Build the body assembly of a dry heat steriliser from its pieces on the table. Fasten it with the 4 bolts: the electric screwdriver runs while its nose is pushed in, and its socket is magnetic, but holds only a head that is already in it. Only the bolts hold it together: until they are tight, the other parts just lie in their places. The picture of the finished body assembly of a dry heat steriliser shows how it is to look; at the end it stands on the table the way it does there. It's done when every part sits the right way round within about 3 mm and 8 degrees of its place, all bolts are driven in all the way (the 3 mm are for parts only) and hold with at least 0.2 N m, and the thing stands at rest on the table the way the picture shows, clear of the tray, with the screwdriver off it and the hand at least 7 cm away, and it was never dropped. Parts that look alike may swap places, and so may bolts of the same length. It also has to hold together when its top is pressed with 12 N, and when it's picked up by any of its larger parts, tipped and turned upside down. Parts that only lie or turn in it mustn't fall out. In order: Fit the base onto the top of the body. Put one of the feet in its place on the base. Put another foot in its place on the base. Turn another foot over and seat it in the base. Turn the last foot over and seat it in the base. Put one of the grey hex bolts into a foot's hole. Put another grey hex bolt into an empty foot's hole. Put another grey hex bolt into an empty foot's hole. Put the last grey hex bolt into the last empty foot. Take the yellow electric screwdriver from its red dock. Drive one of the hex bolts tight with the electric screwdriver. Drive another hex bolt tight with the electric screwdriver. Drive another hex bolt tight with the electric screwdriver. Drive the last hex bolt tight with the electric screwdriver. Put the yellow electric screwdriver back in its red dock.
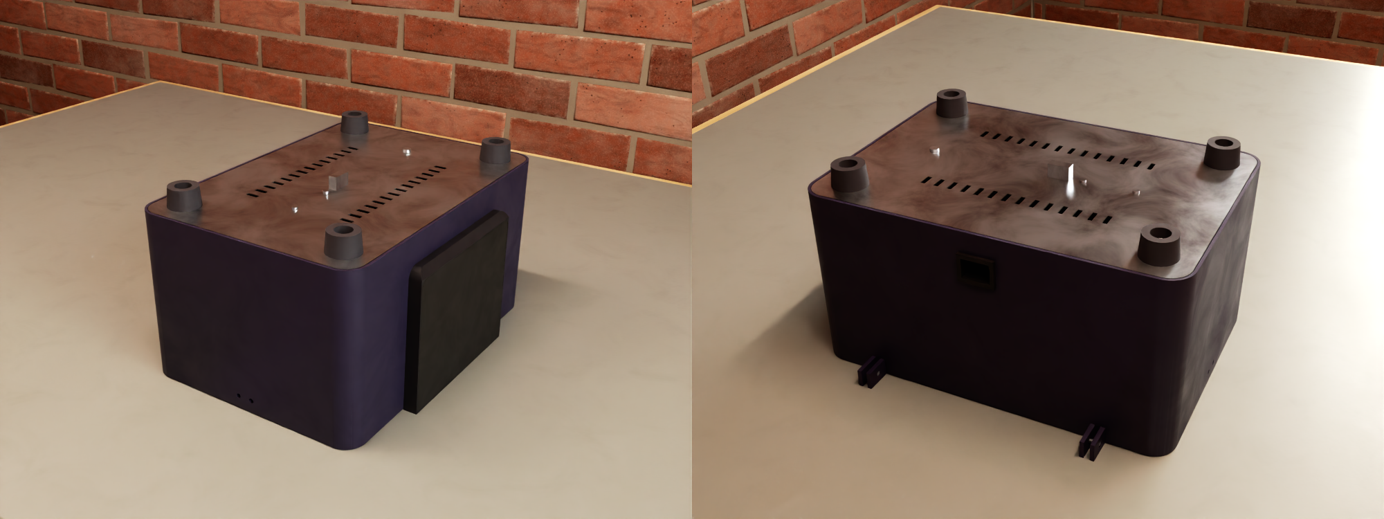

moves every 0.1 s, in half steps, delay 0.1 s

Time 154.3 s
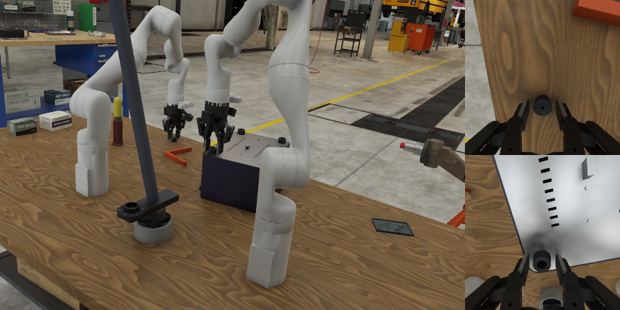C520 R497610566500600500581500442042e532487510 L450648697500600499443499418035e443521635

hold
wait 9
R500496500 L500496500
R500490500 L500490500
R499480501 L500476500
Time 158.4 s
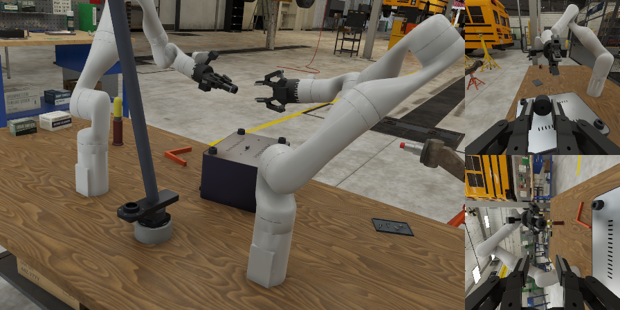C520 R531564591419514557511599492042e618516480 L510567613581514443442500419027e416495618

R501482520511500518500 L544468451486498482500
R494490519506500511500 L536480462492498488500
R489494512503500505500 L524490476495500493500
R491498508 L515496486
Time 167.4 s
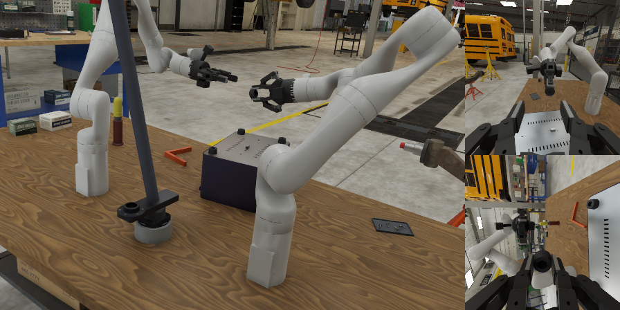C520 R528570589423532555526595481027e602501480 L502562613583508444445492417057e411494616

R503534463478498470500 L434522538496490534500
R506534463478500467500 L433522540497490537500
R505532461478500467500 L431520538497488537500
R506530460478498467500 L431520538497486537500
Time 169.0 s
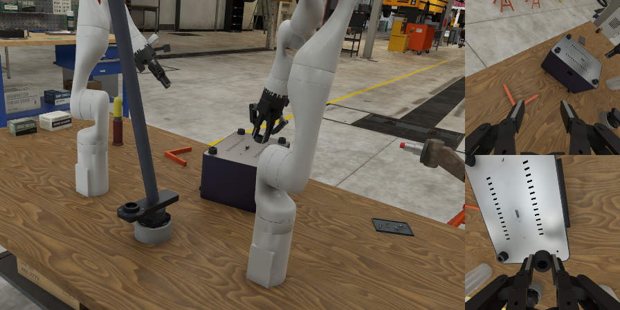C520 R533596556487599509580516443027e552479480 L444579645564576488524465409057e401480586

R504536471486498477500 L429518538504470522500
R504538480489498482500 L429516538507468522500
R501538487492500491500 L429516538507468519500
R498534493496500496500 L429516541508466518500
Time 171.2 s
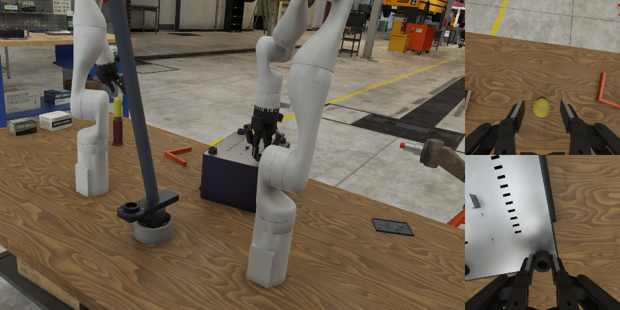C520 R534607551499600500582501442027e553481490 L394596673523587545590499456057e400479580

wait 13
R500502500
R500506500
R500510500
R500512500
R497512500
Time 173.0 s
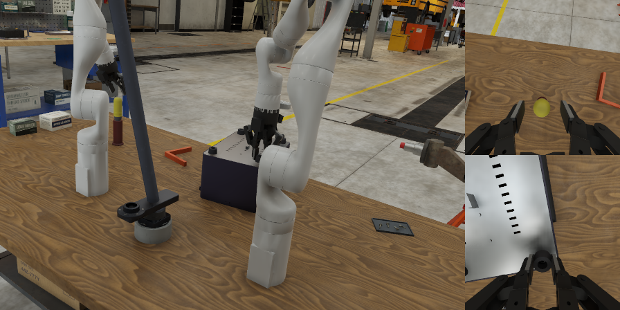C520 R534609551499600500582501442027e553481491 L394596673523587545590499456057e400479580

R497510500
R499506499
R500504500500500500515
R500502500
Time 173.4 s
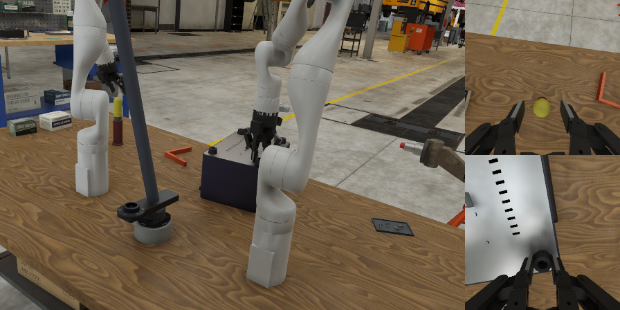C520 R534610551499600500582501443027e553481492 L394596673523587545590499456057e400479580

hold
hold
hold
hold
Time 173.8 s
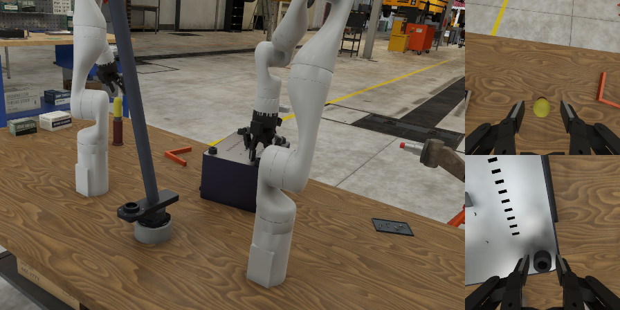C520 R534611551499600500582501443042e553481492 L394596673523587545590499456057e400479580

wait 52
R500498500
R500492500
R500484500
R500476500
R504468498
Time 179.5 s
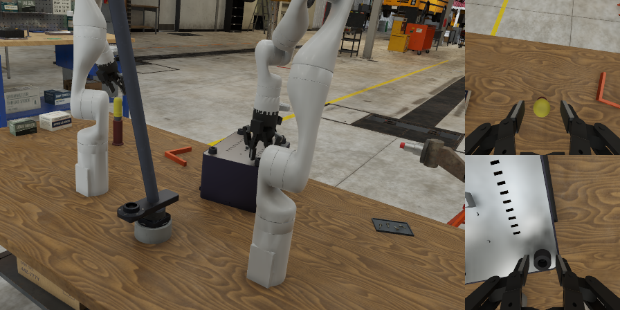C520 R534608551499600500582501442042e553481490 L394596673523587545590499456057e400479580

R511464499500496500500
R525470498500492500472
R544484499499484501500
R562496496499478501500e531502490
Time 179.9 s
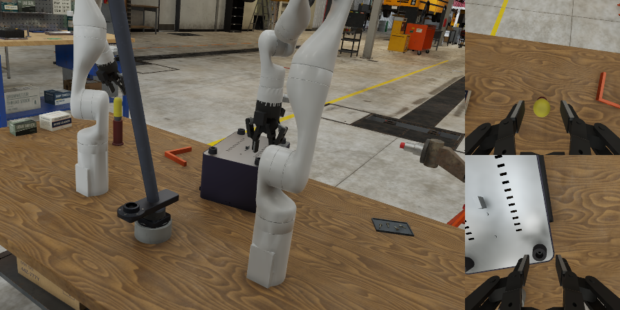C520 R537602551500600501584501446041e552479485 L394596673523587545590499456057e400479580

R573508493497474503500e552508495
R582518492497470503500
R586526493499468504500e558514504
R589530496500468503500
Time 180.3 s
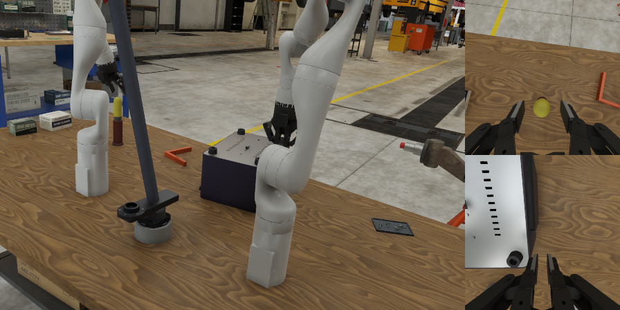C520 R553604549498600499593502464014e563482484 L394596673523587545590499456057e400479580

R590532494500468503500
R592530493500466503500
R594530493500466503500
R596530491500466503500
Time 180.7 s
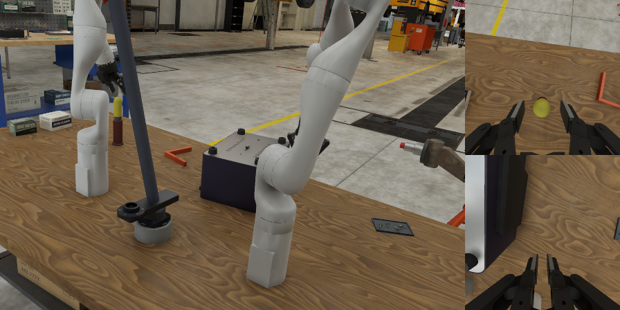C520 R572610548495600498599504488014e576486484 L394596673523587545590499456057e400479580

R597532490499464504500e579536495
R596532491500464506500
R596532491502464504500
R599530491502464504500
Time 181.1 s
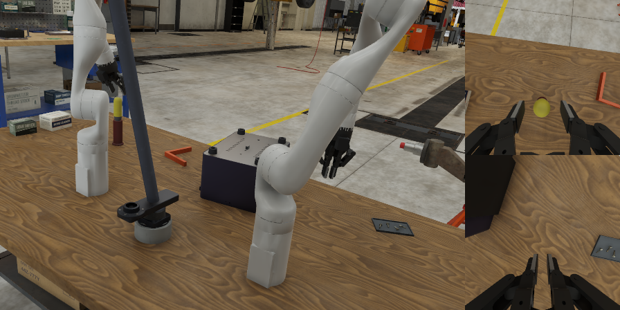C520 R592617546492600497599508514014e592494483 L394596673523587545590499456057e400479580

R599532491502464504500
R597534493502464504500
R597536495502464504500e573562493
R600536495502464504500
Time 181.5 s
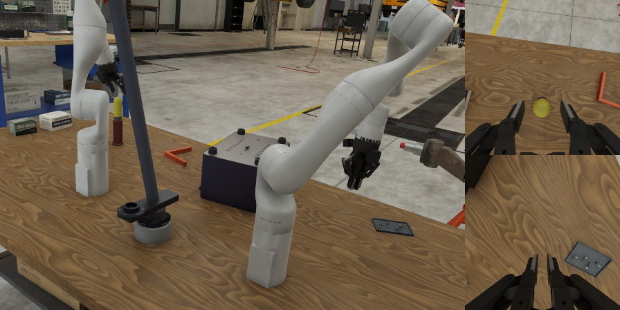C520 R612624544490599496591511540014e608506480 L394596673523587545590499456057e400479580

R599536494502464504500
R596532494502466504500
R592534493502466504500
R587536492503468503500
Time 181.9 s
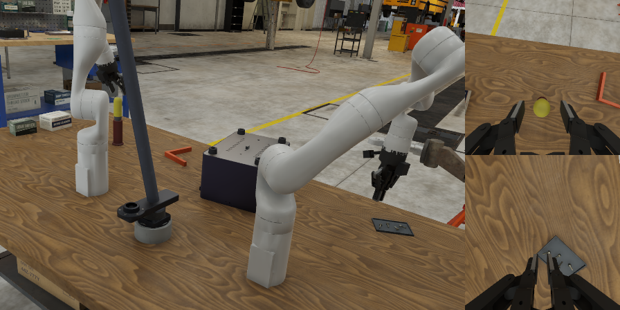C520 R633631542487599495577513562014e621519479 L394596673523587545590499456057e400479580

R575540494503472503500
R561540495501478501500
R540540498500484500500
R520536499500492500500e519534503
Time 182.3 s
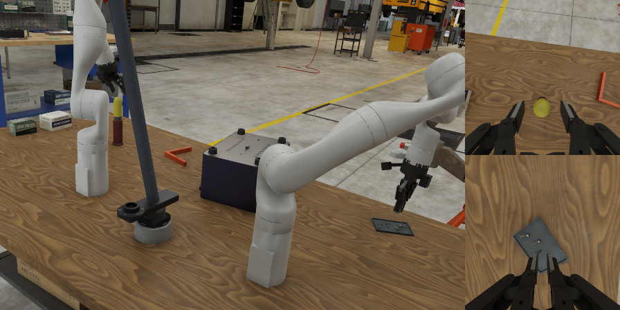C520 R647639541486599494564514576014e628531480 L394596673523587545590499456057e400479580

R507528501
R501518499
R499508501
hold
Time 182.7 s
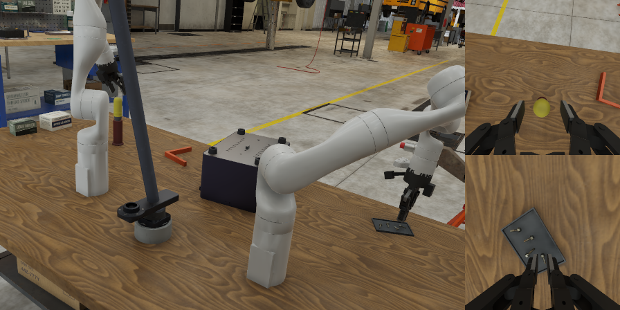C520 R649644541486599494562514577014e630534480 L394596673523587545590499456057e400479580

hold
hold
hold
hold
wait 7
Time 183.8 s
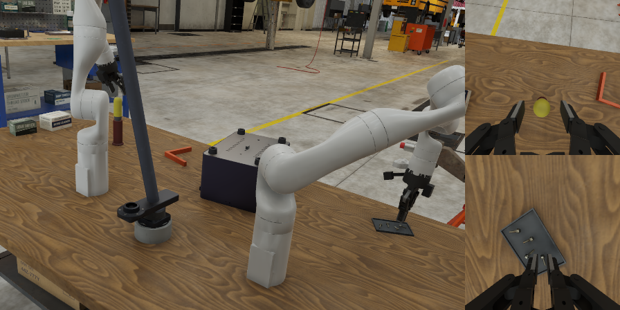C520 R649644541486599494562514577014e629534480 L394596673523587545590499456057e400479580

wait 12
R500502500
R500508500
R499512499
R496514499
R497514500
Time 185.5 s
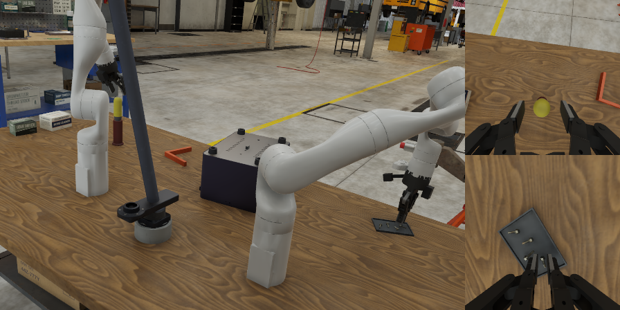C520 R648646541486599494562514577014e630535480 L394596673523587545590499456057e400479580

R499512499
R499510499
R500504500
R500504500
